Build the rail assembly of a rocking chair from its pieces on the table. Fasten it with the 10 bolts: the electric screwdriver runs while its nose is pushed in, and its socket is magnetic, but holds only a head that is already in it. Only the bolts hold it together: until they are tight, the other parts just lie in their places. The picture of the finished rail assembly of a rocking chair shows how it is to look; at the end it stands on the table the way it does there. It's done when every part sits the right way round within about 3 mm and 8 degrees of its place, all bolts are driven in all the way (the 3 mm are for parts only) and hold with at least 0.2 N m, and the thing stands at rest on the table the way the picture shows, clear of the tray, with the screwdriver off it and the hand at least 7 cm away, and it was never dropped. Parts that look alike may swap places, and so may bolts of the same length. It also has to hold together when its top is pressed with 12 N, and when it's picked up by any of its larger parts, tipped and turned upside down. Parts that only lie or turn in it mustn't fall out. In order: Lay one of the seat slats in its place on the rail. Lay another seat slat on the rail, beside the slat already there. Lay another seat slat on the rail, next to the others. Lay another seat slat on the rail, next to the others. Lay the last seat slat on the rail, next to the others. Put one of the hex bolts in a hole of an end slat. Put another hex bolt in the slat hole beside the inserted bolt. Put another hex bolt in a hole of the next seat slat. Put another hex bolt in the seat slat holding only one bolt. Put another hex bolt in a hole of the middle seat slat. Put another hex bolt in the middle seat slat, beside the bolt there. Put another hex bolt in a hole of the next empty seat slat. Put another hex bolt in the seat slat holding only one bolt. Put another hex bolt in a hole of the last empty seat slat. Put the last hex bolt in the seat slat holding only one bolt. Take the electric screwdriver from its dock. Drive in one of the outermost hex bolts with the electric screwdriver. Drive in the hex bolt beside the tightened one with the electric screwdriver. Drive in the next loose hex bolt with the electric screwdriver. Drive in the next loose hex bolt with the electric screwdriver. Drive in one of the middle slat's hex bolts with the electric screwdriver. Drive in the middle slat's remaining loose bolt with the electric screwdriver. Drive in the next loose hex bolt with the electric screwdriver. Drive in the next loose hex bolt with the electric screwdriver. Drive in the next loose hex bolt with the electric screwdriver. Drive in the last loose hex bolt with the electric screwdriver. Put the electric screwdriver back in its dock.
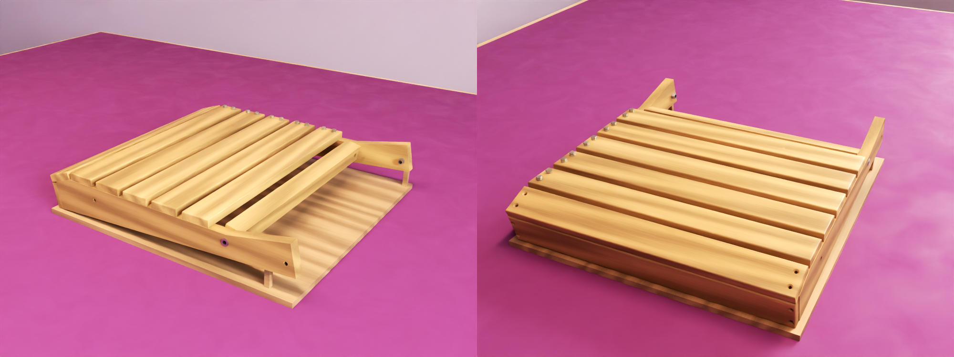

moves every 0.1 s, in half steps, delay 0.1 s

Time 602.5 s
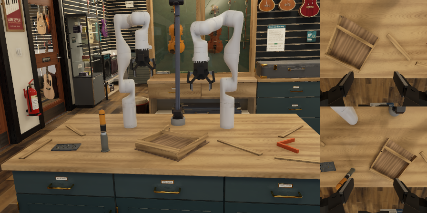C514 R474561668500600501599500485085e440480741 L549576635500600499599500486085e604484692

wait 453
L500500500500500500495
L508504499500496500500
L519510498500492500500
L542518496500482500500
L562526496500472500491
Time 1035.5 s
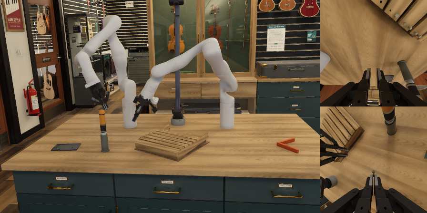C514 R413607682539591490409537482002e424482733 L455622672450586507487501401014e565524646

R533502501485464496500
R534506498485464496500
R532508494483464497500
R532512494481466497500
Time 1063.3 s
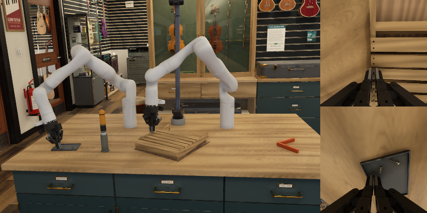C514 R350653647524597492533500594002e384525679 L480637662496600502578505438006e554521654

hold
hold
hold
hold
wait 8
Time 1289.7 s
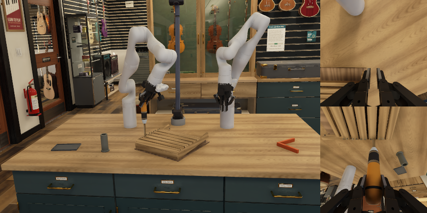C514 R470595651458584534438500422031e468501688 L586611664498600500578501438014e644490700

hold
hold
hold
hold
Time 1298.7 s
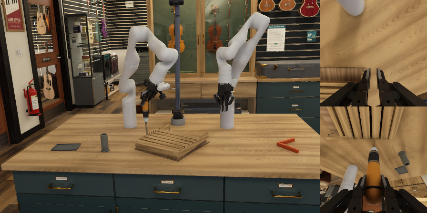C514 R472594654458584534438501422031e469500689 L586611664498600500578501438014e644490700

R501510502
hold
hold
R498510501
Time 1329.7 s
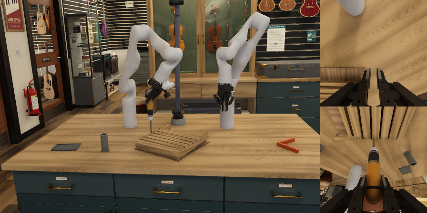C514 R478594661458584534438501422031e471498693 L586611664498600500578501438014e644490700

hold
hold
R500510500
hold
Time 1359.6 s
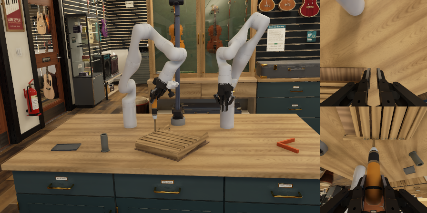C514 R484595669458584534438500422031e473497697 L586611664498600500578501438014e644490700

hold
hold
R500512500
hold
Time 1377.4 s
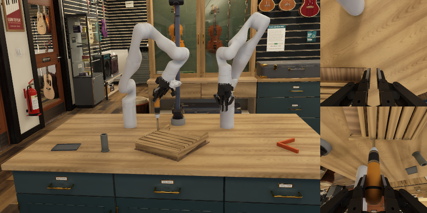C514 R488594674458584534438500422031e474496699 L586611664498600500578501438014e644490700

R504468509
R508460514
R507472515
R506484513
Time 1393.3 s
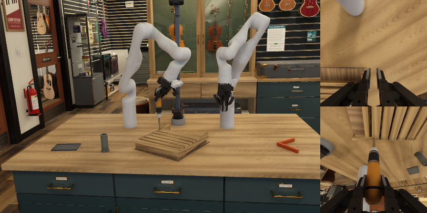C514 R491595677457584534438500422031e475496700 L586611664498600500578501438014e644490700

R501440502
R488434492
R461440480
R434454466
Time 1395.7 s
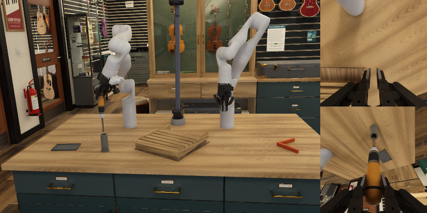C514 R414581637457584534438500422031e444498686 L586611664498600500578501438014e644490700

hold
hold
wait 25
R500504500
R500516500
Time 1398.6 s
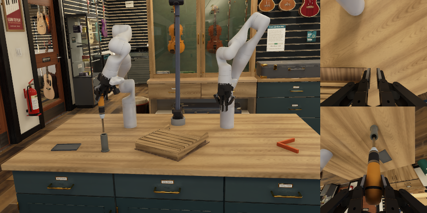C514 R414582637458584534438500422031e444498686 L586611664498600500578501438014e644490700

R500532500
R500546500
R501554502
R501558502e509510485
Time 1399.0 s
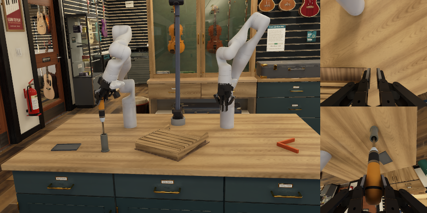C514 R414588637458584534438500422031e444499685 L586611664498600500578501438014e644490700

R502556499
R502546499
R502534499
R500526500
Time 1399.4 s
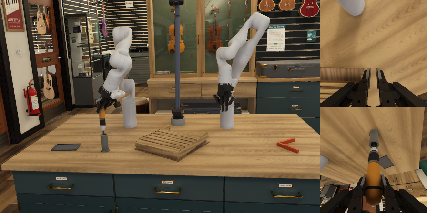C514 R414600637458584534438500422031e446501681 L586611664498600500578501438014e644490700

R500518500
R500510500
R500508500
R500508500
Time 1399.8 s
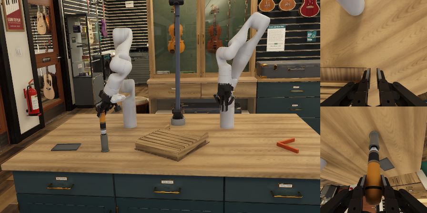C514 R414605637458584534438500422031e446502680 L586611664498600500578501438014e644490700

R501508502
R500506500
R502506499
R500508500
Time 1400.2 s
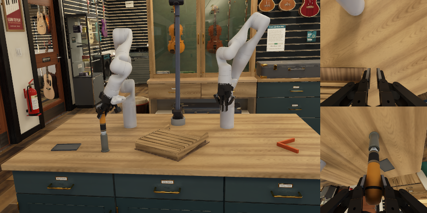C514 R414606637458584534438500422031e446503679 L586611664498600500578501438014e644490700

R500506500
hold
hold
hold
hold
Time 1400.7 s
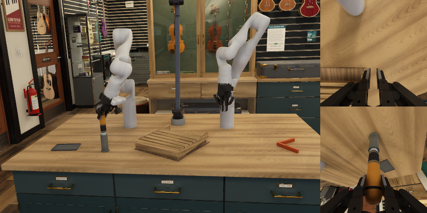C514 R414607637458584533438500422031e446503679 L586611664498600500578501438014e644490700

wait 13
R501502502503500501519
hold
hold
hold
hold
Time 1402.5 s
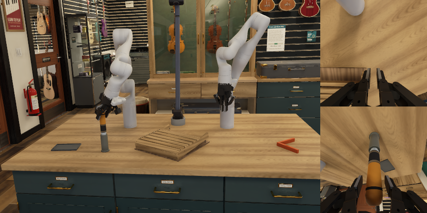C514 R414608637458584534438500422050e446503679 L586611664498600500578501438014e644490700

hold
hold
R503494497
R506486493
R511478491
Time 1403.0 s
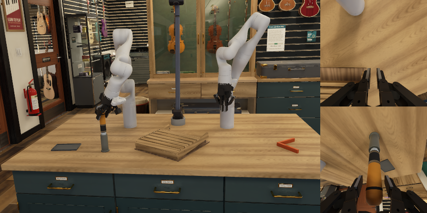C514 R414607637457584534438501422050e446503679 L586611664498600500578501438014e644490700

R513474490
R518466486
R520458482
R526450480
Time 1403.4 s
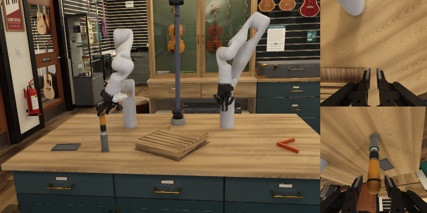C514 R417602634458584534438500422050e447503679 L586611664498600500578501438014e644490700

R525448478
R522458481
R516472486
R508488494
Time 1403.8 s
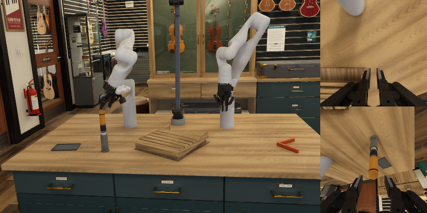C514 R422591630458584534438500422050e449504678 L586611664498600500578501438014e644490700

R501496497
R498500501
hold
hold
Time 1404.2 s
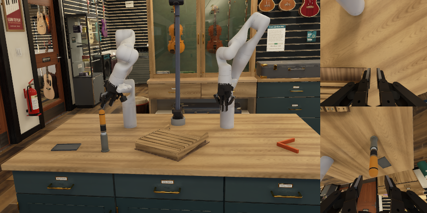C514 R423590629458584534438501422050e450504678 L586611664498600500578501438014e644490700

hold
hold
hold
hold
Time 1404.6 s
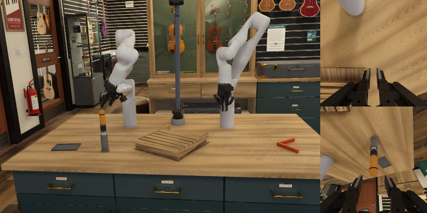C514 R423590629457584534438501422050e450504678 L586611664498600500578501438014e644490700

hold
hold
hold
hold
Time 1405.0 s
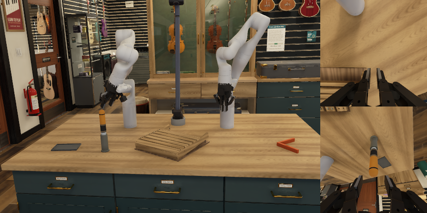C514 R423590629457584534438501422050e450504678 L586611664498600500578501438014e644490700

done
